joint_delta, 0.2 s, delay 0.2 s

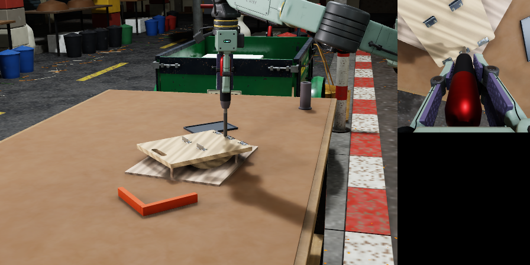R joints -62 105 77 98 74 100 -56, 718 98 194, 1 0 -100, 31 -95 0, 29. Torso joints 610. Base. Camera 386 1511 483, 27 -92 -28, -96 -27 -2

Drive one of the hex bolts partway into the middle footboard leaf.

R490512482529480506474486
